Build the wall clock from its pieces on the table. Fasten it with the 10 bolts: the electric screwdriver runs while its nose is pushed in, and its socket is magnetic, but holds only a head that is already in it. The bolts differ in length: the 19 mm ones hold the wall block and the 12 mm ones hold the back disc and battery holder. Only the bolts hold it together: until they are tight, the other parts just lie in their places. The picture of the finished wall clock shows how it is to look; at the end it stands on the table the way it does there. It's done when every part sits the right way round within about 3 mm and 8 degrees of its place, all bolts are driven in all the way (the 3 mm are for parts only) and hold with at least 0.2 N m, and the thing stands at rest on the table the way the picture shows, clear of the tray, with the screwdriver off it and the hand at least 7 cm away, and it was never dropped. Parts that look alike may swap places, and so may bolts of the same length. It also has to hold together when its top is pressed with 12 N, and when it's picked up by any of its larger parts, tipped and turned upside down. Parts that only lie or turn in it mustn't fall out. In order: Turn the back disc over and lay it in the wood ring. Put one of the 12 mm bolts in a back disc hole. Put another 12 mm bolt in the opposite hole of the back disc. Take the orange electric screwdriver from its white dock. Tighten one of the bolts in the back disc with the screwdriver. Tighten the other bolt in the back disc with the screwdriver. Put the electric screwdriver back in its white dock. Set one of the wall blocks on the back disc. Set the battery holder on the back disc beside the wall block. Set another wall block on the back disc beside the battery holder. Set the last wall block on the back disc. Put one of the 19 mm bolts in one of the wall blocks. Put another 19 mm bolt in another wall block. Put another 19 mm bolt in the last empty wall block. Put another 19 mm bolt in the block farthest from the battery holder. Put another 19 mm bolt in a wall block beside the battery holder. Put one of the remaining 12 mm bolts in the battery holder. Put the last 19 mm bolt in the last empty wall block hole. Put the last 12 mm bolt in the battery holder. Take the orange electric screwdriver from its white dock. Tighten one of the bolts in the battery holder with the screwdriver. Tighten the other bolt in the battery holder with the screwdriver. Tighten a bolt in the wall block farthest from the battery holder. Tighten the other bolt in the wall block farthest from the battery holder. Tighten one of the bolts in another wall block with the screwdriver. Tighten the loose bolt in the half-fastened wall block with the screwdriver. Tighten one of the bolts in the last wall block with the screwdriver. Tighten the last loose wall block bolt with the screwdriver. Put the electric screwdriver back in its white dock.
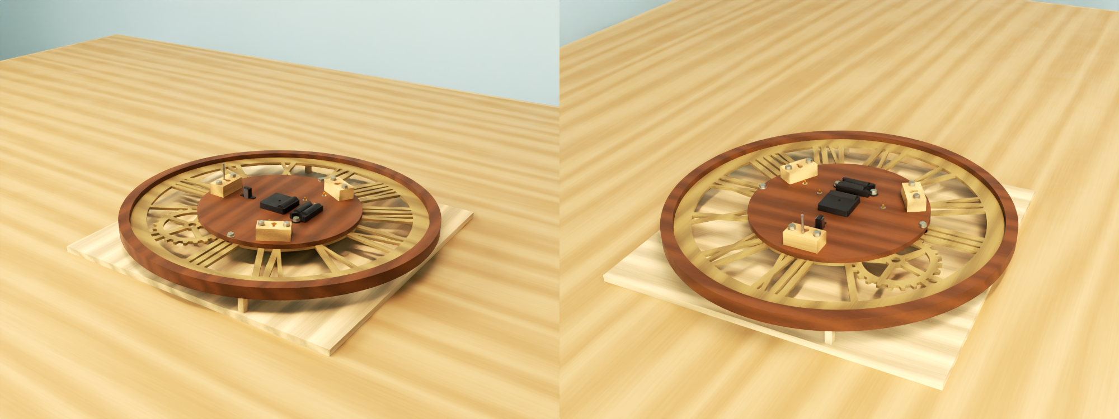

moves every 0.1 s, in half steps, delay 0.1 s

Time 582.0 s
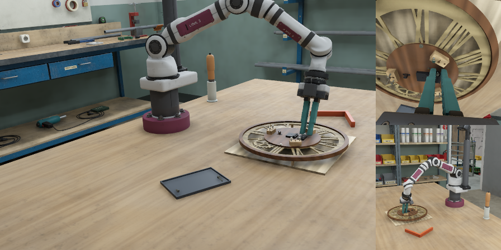C518 R581599509477593471579500439010

hold
hold
hold
hold
hold
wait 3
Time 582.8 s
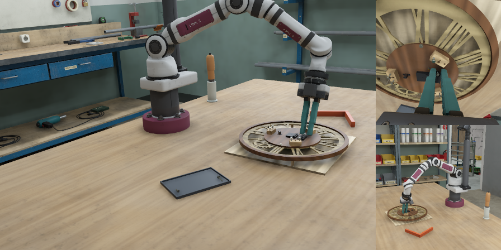C518 R581599509477593471579500439010

hold
hold
hold
hold
hold
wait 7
